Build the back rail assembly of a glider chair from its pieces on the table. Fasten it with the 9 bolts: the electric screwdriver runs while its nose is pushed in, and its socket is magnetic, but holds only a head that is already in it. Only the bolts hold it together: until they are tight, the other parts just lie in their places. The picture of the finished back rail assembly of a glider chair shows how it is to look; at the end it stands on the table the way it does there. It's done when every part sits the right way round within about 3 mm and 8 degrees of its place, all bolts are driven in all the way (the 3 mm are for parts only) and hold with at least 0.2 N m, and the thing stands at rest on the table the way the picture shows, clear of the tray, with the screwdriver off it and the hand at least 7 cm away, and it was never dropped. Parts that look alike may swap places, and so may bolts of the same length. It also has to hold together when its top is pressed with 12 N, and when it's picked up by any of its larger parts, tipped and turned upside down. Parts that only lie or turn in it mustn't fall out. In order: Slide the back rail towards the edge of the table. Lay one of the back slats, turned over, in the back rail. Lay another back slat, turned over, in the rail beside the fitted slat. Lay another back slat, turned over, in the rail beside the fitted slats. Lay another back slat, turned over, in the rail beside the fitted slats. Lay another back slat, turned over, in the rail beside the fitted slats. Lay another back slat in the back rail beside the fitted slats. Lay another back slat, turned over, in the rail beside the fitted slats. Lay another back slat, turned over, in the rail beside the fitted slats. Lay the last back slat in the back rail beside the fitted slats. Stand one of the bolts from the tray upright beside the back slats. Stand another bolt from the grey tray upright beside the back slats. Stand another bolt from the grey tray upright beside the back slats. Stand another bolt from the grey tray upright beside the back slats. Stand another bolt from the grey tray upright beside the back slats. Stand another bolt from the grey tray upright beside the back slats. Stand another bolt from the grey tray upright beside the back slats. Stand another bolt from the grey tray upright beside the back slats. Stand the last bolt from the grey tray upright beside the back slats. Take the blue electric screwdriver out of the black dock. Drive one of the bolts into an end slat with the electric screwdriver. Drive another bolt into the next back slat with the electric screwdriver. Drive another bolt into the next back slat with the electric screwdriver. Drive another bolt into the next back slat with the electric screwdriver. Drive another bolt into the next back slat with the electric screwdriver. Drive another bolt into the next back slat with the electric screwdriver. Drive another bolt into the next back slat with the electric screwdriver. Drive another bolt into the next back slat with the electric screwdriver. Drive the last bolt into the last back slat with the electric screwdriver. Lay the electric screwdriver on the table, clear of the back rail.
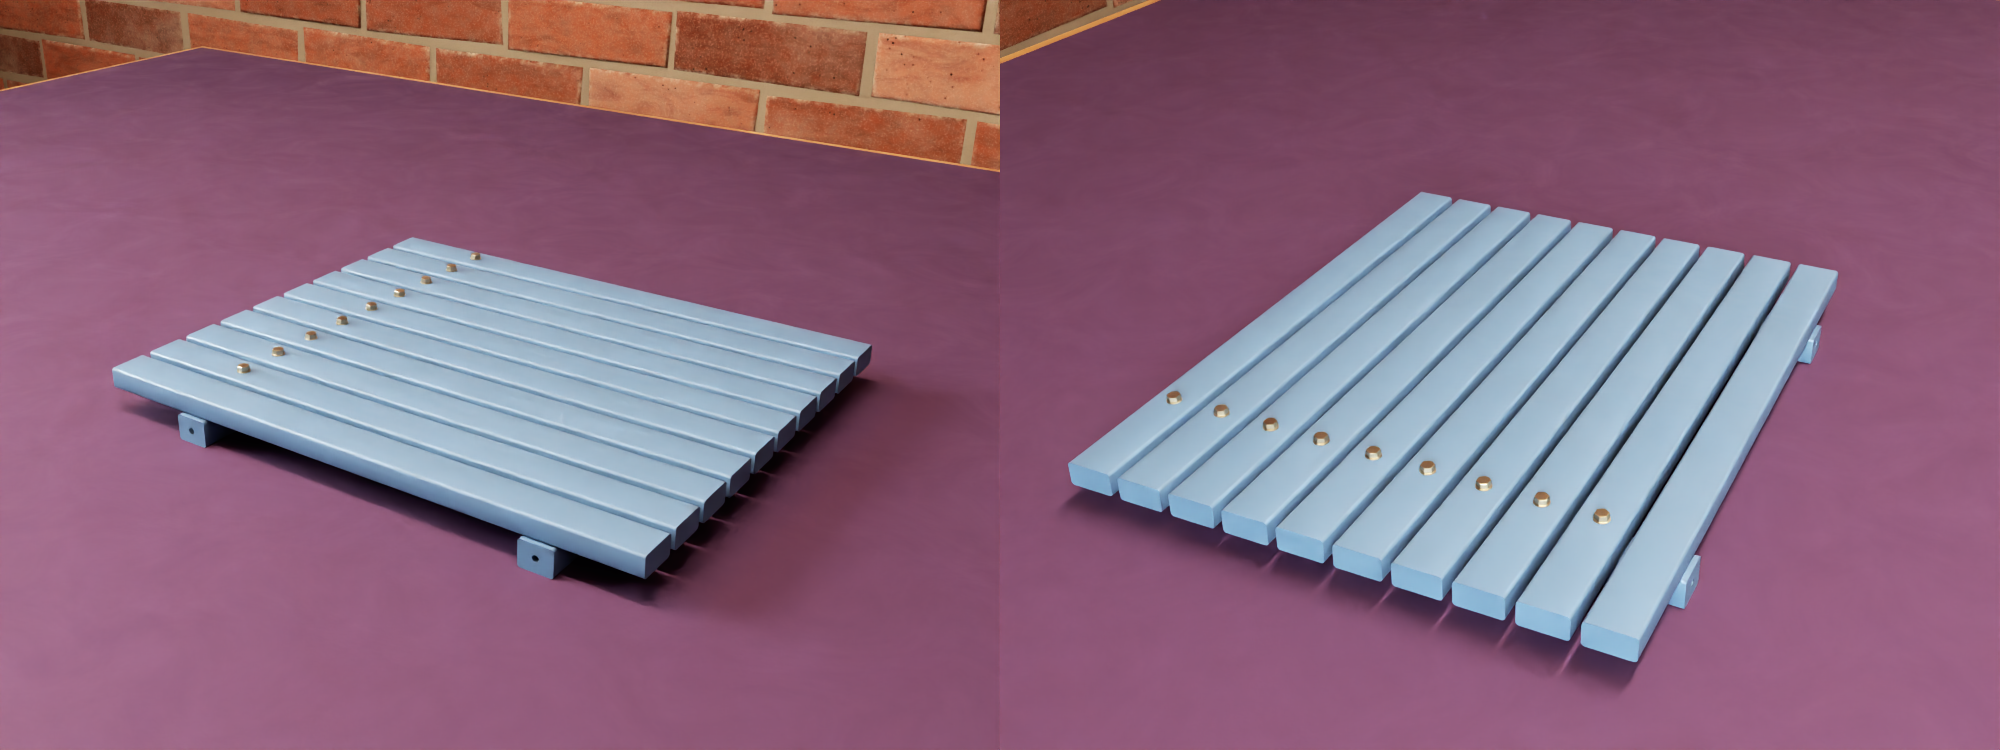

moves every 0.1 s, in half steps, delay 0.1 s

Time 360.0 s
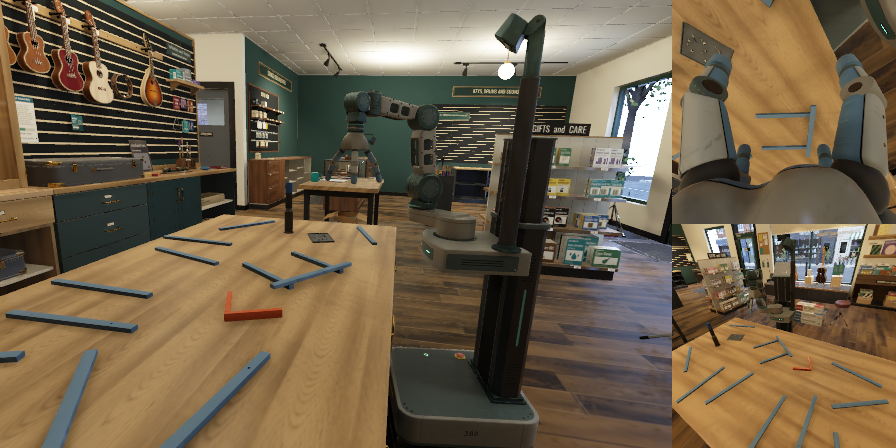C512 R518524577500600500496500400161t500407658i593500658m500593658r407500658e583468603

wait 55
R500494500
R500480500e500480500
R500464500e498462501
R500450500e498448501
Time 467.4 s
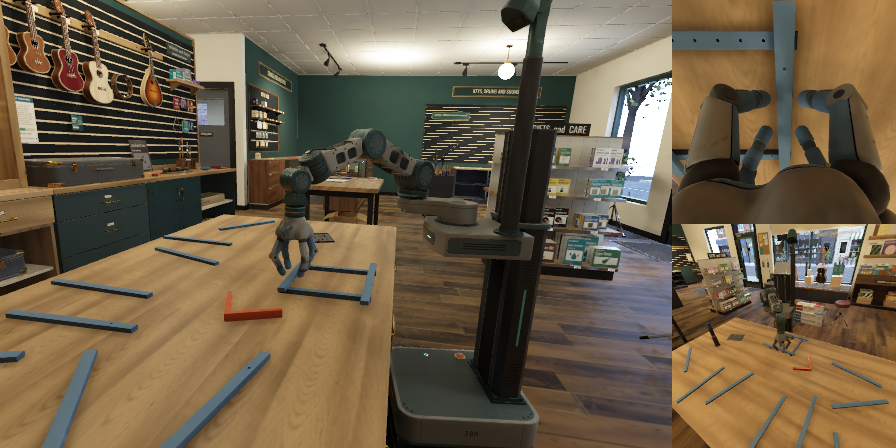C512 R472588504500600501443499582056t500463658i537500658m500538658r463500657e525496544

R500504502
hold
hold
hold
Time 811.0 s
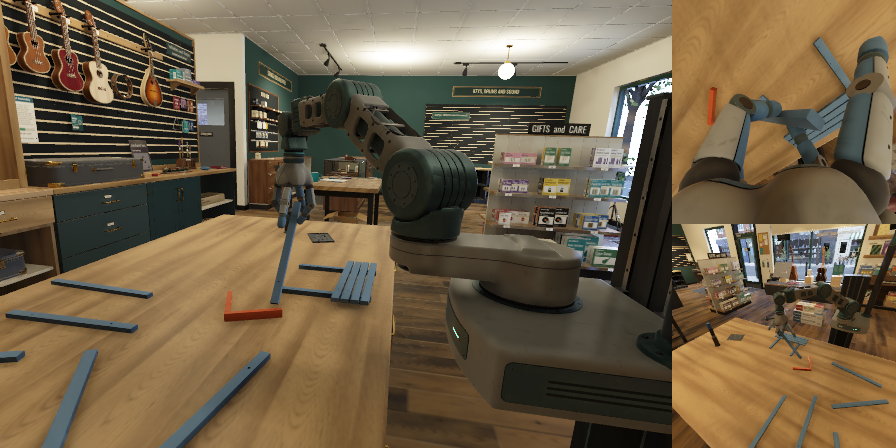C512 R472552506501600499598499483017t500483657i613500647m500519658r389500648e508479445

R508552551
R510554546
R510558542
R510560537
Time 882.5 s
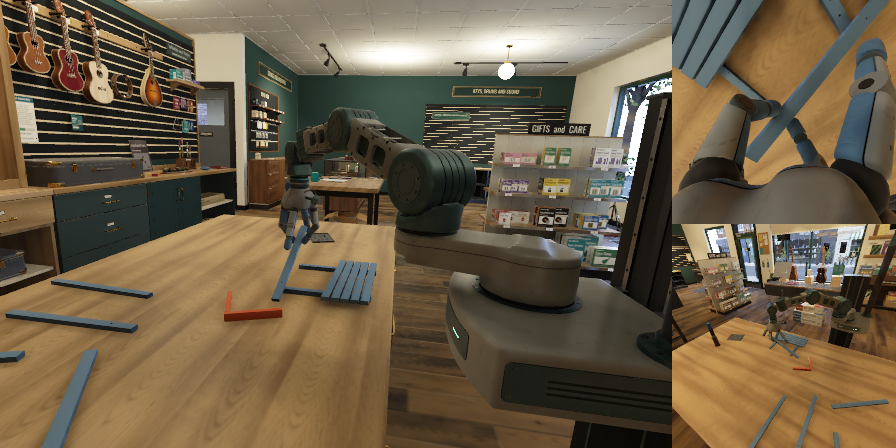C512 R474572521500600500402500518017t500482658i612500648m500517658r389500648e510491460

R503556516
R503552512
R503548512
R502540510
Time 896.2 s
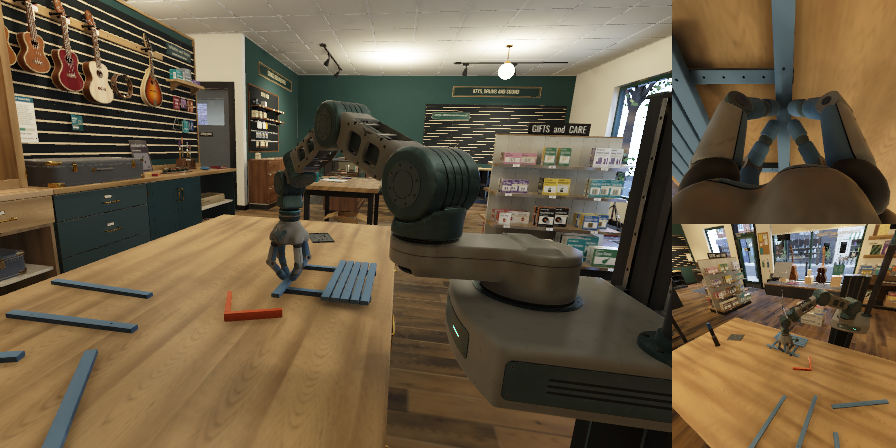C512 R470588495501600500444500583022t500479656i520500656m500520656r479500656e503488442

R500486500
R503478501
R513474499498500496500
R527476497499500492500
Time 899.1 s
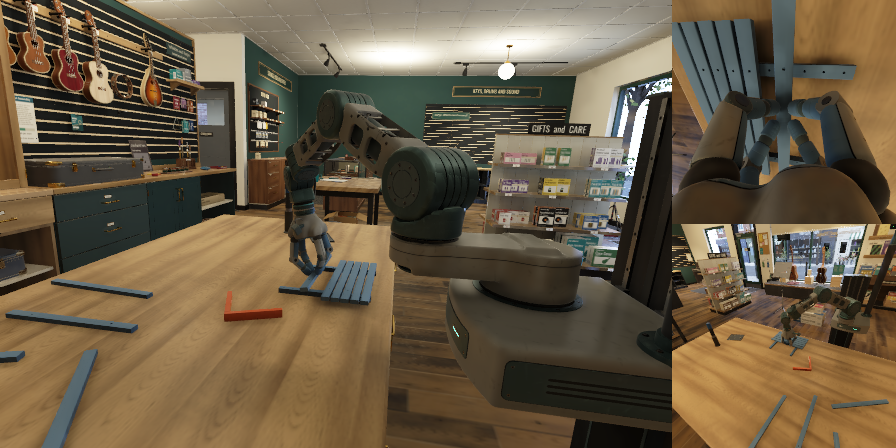C512 R488583492519598496445514582022t500479656i520500656m500520656r479500656e505483441

R524506505e513502499
R521510504501500502500
R516512502
R512510501
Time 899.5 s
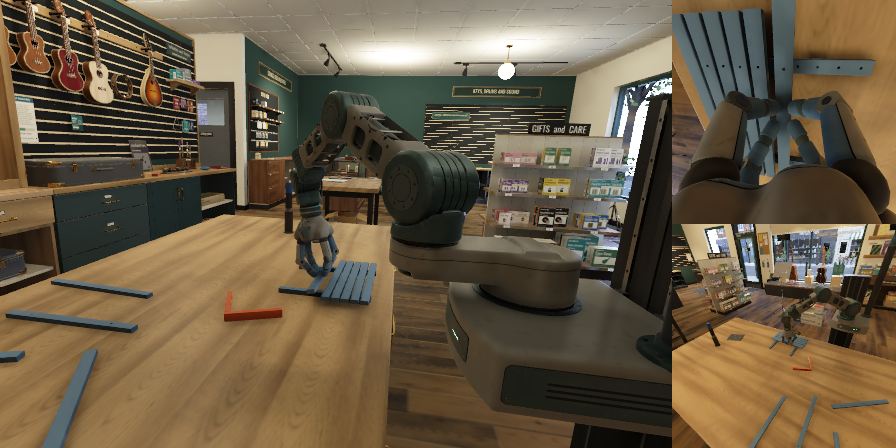C512 R493585493518598496445514582022t500479656i520500656m500520656r479500656e507483442

R506510499
R502506499
hold
hold
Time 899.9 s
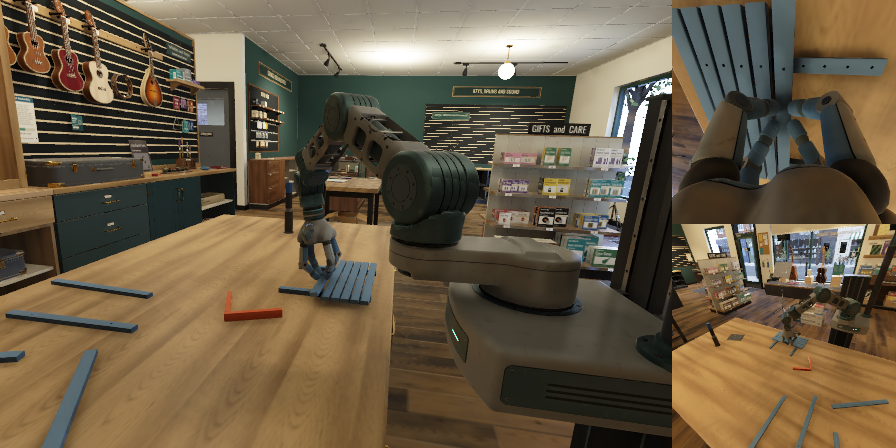C512 R494587493518598496445514582022t500479656i520500656m500520656r479500656e508483442

hold
R500500500
hold
hold
R500500500
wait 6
R500502500
R500506500
R500508500499498498500
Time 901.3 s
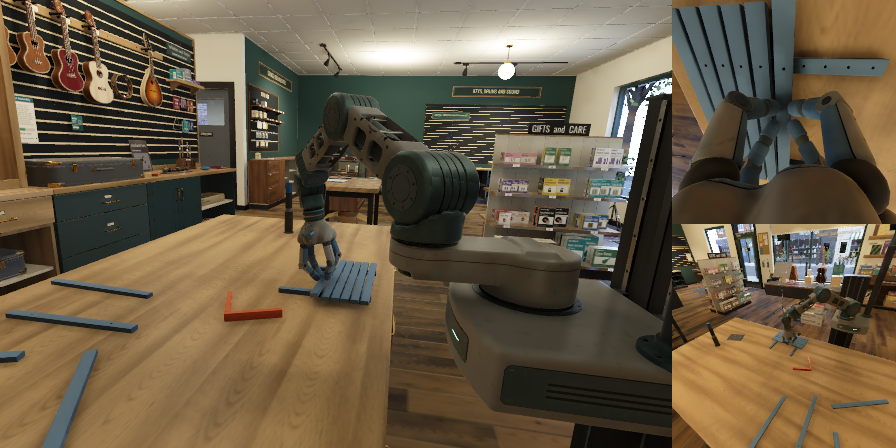C512 R494588493518598496445514582022t500479656i520500656m500520656r479500656e507484443

hold
R502500499500500500500
hold
hold
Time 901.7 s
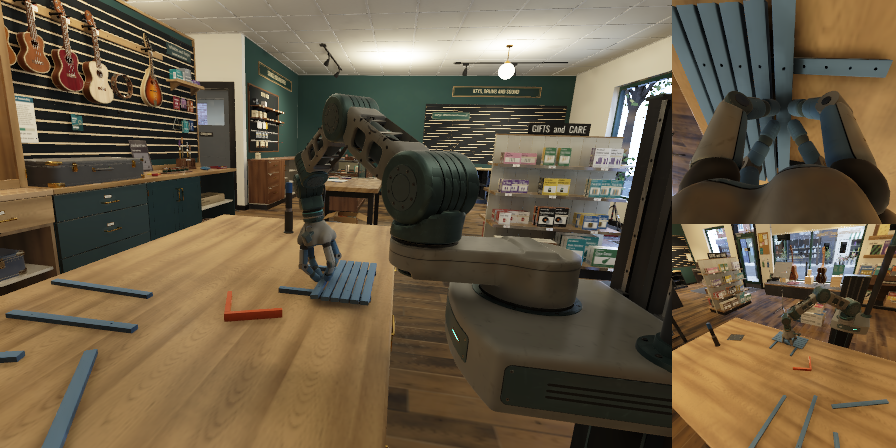C512 R495588493518598496445514582022t500479656i520500656m500520656r479500656e507484443

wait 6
Rt500510495m500483491r516500492
Rt500504497i492500495m500491495r509500495
R499500498t500495500i503500500m500503500r497500500
Rt500490502i510500502m500510502r491500502
Rt500490503i511500503m500511502r489500502
Ri508500502
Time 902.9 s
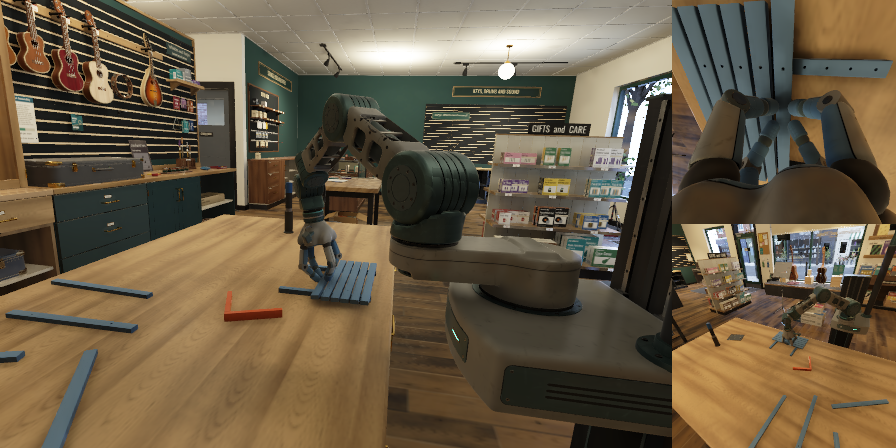C512 R494588493518598496445514582034t500473657i525500656m500525657r475500656e507484442

Rt500498500m500504500
Rm500501500r497500501
R502500499
R502498499
R500496500
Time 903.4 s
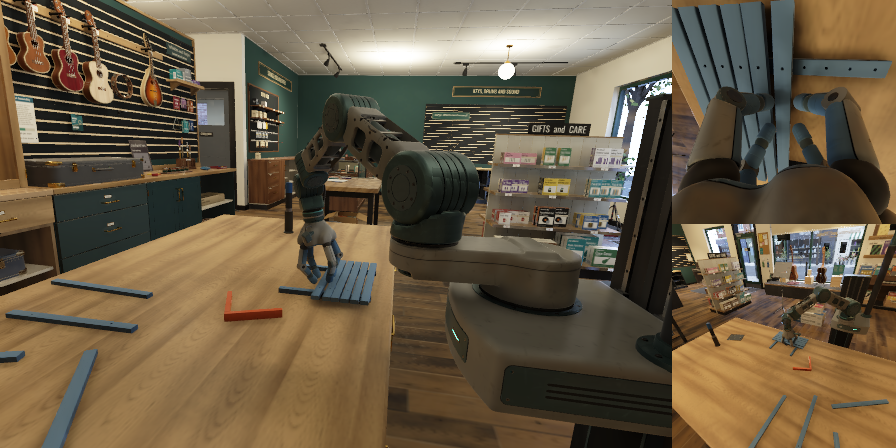C512 R494588493518598496445514582043t500469657i531500658m500531658r469500658e507484442

R500488500499500503500r499500500
R499476498500500504500t500498500i503500500m500502500r498500500
R499464494502500510500t500493500i507500500m500507500r494500500
R498452490504500514500
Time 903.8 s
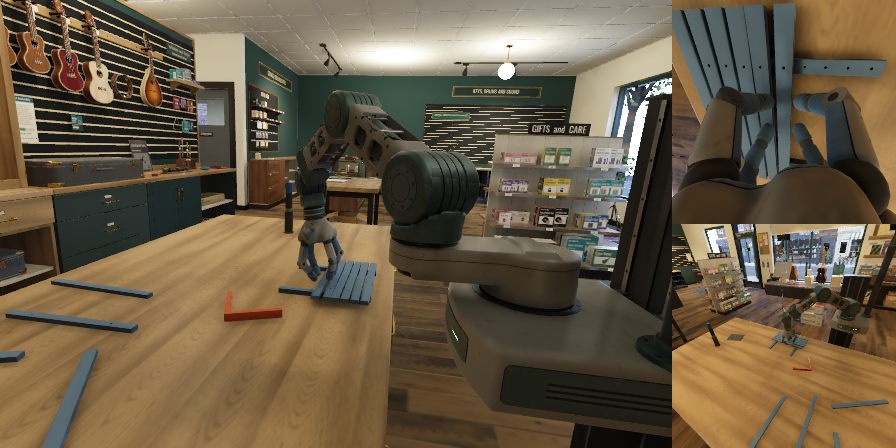C512 R494583493515599496444511582048t500467657i533500658m500533658r466500658e509480440

R499448487505500517500t500496500
R500452485506500519500
R501464488503500516500
R501476493500500511500
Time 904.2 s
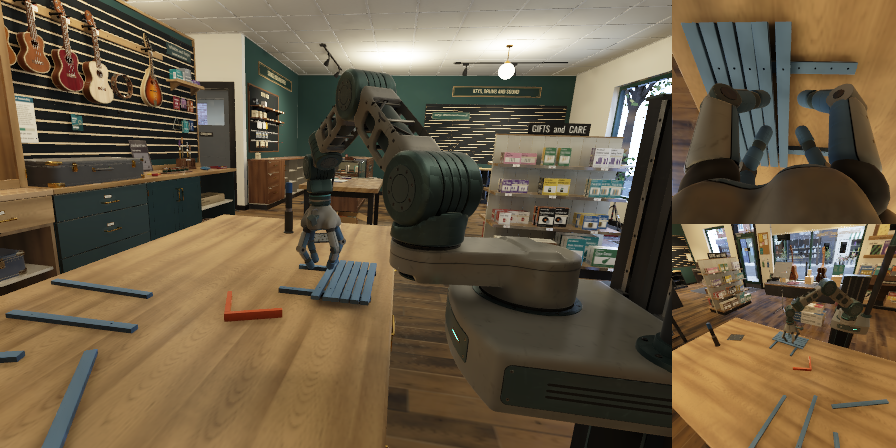C512 R494574490503600500443502582056t500463657i537500658m500538658r462500658e516471433

R501490497500500504500
R498496501
hold
R501500502
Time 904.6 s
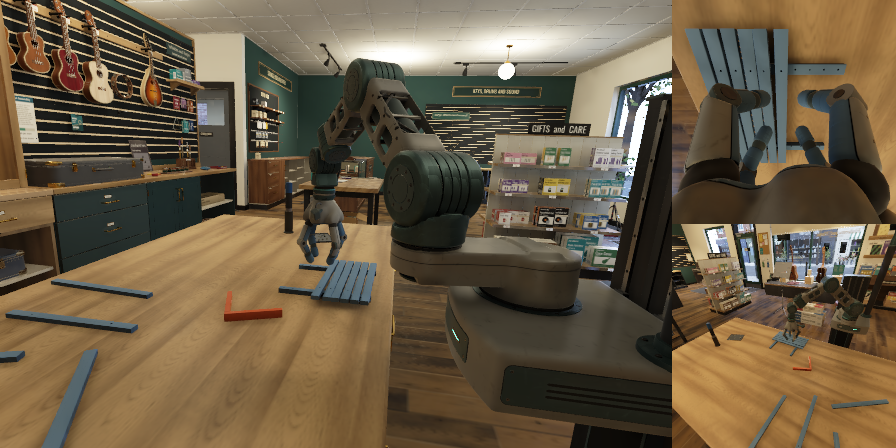C512 R494572489500600501443500582056t500463657i537500658m500538658r462500658e517470433

hold
hold
hold
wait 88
R498500496
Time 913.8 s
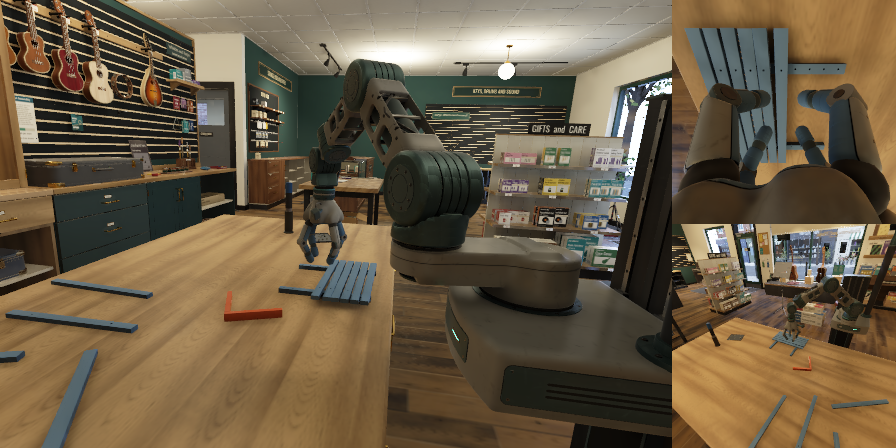C512 R494572490500600501443500582056t500463657i537500658m500538658r462500658e517470433

R492500488
R484502474500498500500
R473502453500494500500
R460500435500492500500
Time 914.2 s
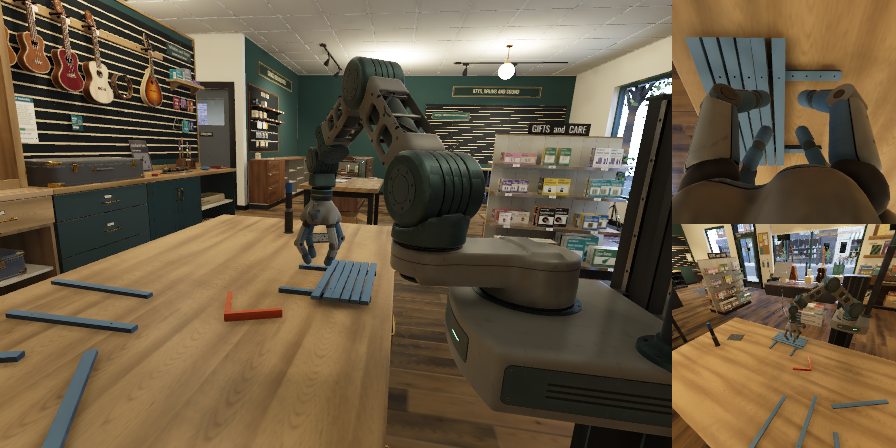C512 R490573484500600500442500581056t500463657i537500658m500538658r462500658e515469429

R451500419500490500500
R447502410500488500500
R446500408500488500500
R446502408500490500500
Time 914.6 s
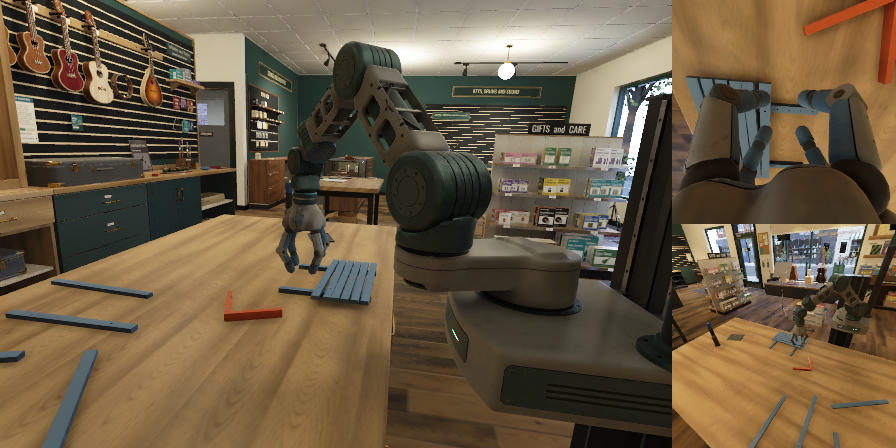C512 R479573466500600501435499576056t500463657i537500658m500538658r462500658e511465417

R444502409500490500500e480498441
R444502409498488501500
R445500406498488501500
R446500404500488500500
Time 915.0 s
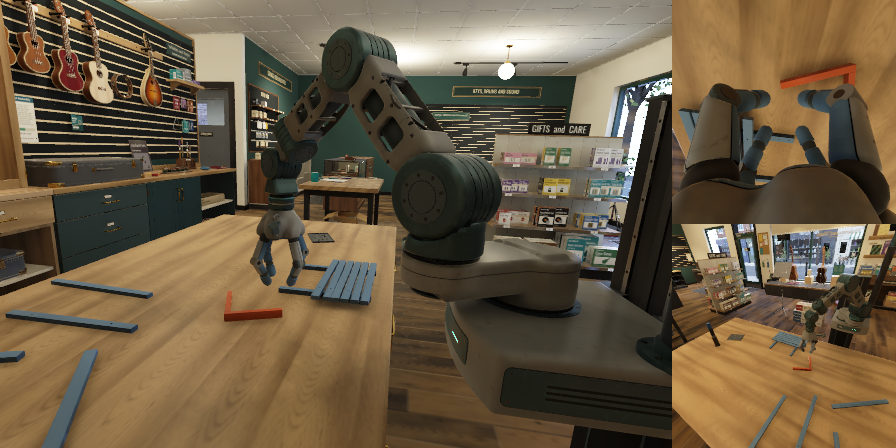C512 R467573446500600501429499571056t500463657i538500658m500538658r462500658e507464405

R444502404500488500500
R445502406500488500500
R444504409500490500500
R444504409498490501500
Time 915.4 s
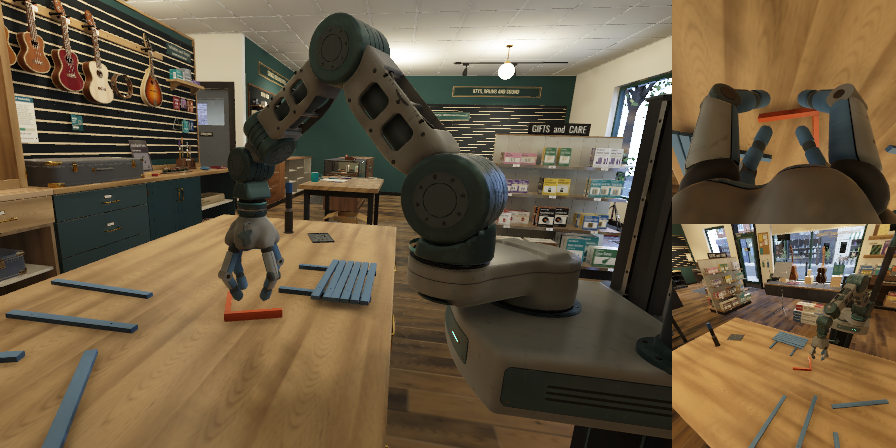C512 R456574426500600501424499565056t500463657i538500658m500538658r462500658e503465393

R442504410498488501500
R440502410500488500500
R442502408500488500500e474520450
R441502406500488500500
